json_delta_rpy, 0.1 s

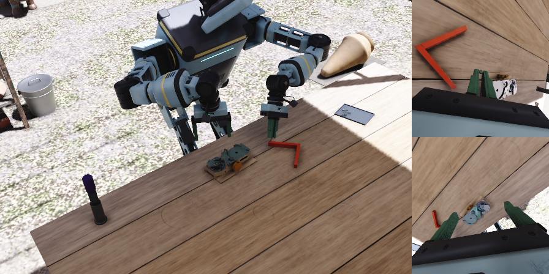R 556 -301 267, 0 0 -100, -51 -86 0, 104. L 532 -8 100, 38 -47 -80, -8 -87 48, 8. Base. Camera 1666 -995 1288, -67 40 -62, 57 82 -8

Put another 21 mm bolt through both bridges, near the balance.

{"left": {"position": {"x": -3.0, "y": -16.0, "z": 1.4}, "rotation": {"roll": 2.1, "pitch": -1.6, "yaw": -3.0}, "grip": 0.00}}
